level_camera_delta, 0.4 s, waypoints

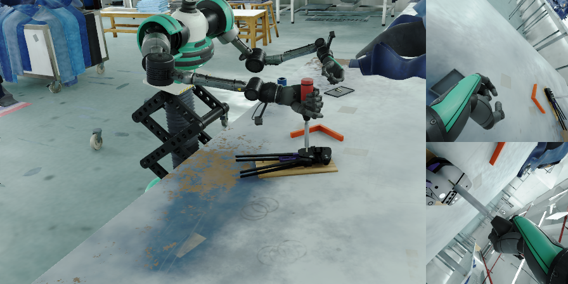R 281 529 1255, 59 11 -80, 78 19 60, 0, tips 37 65 102, 19 34 74, 5 33 74, -9 28 70, -21 27 69. L 443 637 1854, -51 30 -80, -82 -45 35, 5, tips 18 -32 107, 18 -62 108, 7 -44 74, -10 -40 66, -21 -39 60. Base. Camera 720, -4 43 90, 100 9 0

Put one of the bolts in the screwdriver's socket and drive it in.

R500508501500500500500t498509494i502510477m499509480r499511477l498513477 L499500500t500500500i500500500m500500500r500500500l499500500 B500500500
